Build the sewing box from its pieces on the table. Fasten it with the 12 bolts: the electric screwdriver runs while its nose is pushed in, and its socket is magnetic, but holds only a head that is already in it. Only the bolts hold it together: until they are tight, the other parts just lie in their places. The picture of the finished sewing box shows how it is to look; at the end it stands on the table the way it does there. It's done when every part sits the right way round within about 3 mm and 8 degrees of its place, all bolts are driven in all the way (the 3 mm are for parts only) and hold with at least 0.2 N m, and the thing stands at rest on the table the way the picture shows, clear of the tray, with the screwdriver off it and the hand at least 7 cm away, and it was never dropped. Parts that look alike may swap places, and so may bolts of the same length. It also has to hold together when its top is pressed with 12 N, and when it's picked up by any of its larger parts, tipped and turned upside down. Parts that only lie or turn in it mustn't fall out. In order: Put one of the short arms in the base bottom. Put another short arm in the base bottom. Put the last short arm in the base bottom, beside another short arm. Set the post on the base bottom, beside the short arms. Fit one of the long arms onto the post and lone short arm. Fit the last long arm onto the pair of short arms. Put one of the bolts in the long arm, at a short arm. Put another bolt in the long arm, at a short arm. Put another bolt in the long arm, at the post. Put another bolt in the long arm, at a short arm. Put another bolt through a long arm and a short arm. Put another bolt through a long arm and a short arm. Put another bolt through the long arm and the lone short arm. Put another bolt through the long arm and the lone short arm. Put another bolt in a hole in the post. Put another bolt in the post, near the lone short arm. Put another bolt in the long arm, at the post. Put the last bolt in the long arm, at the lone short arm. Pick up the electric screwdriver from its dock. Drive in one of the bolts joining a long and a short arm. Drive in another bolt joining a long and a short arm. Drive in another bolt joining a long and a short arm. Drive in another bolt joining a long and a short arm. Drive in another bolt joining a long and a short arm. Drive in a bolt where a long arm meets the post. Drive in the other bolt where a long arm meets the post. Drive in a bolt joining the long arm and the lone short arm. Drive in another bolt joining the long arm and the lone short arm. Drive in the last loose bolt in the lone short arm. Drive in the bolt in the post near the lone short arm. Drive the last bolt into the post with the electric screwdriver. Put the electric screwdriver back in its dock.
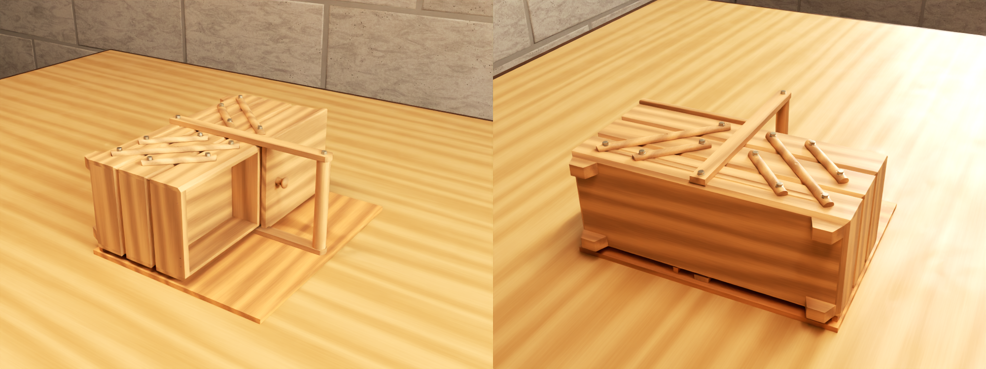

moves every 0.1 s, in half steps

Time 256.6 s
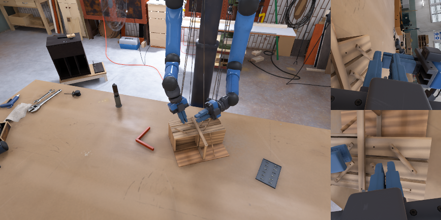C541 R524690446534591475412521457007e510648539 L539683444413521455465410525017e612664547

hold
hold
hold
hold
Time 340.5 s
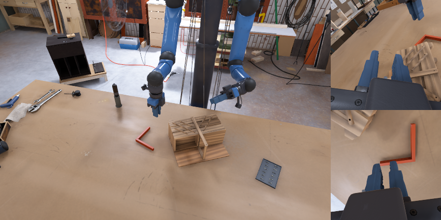C541 R486685456500600500447500415015e502641532 L560662456412515456473561574025e617666560

L510488487519472516500
L512490487519472514500
L510490487517474515500
L511490489517474517500
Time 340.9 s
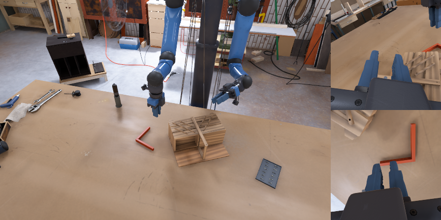C541 R486685456500600500447500415015e502641532 L563660453421512440451546574025e617666566

L513490488519472516500
L513490488519472514500
L513490488519472514500
L513490490519472516500
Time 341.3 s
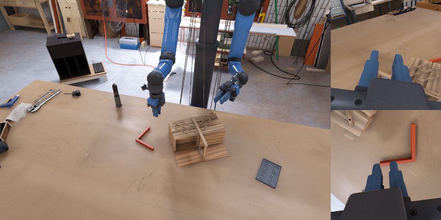C541 R486685456500600500447500415015e502641532 L565658450433513426431529567025e618666570

L513490490519472516500
L513492488519472516500
L513494488519474516500
L515494490519474516500
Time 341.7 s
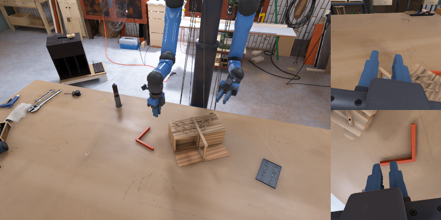C541 R486685456500600500447500415015e502641532 L568656448448516416417511554025e619666571

L515492490519472514500
L512494491519474514500
L510492494516478513500
L509494494511484511500
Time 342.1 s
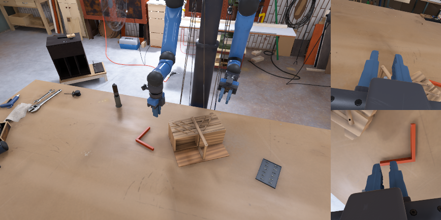C541 R486685456500600500447500415015e502641532 L571654447461523411408495538025e619666570

L507496495507490506500
hold
hold
L501500502500498500500
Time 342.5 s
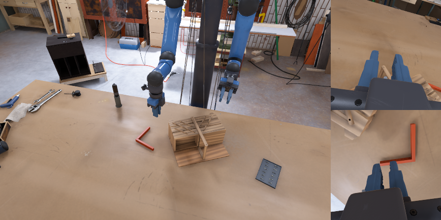C541 R486685456500600500447500415015e502641532 L571653446465524410406491534025e619666569

hold
hold
L500500500
hold
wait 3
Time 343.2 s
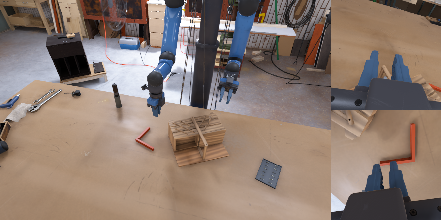C541 R486685456500600500447500415015e502641532 L571654446466524409406491533025e619666569

B500505495
B499515486
B498526476
B497536468
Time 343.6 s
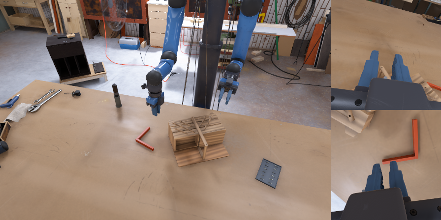C541 R486685459500600500443500418015e505641534 L570653445461524411408492538025e624666566

B497544462
R506498500 B498549457
B498552453
B498552452
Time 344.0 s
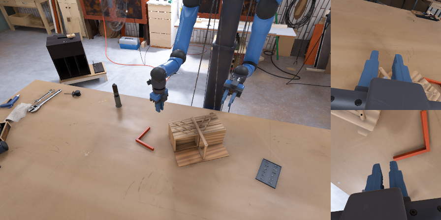C541 R490685466499600500432500426015e518641538 L572653440449524417414491550025e640666554

B498550454
B498547457
B497541462
B498533470
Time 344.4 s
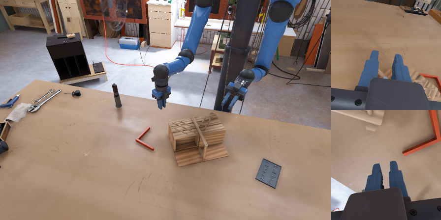C541 R494685472499600500424500436015e530641540 L571654436439524425421491561025e653666540

B498524479
B499514488
hold
hold
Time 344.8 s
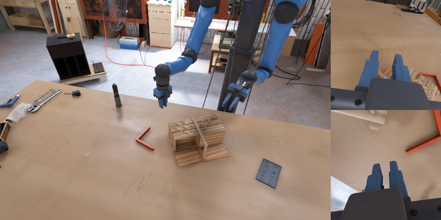C541 R495685473499600500422500438015e535641541 L571654435437524426423491563025e657666535

hold
hold
hold
hold
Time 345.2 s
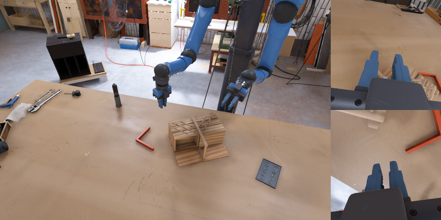C541 R494685474500600500422500438015e535641541 L571654436437524426423491563025e657666535

hold
hold
hold
hold
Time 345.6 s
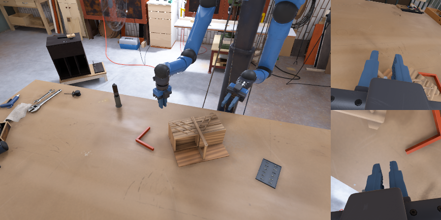C541 R494685474500600500422500438015e535641541 L571654436437524426423491563025e657666535

hold
hold
hold
hold
hold
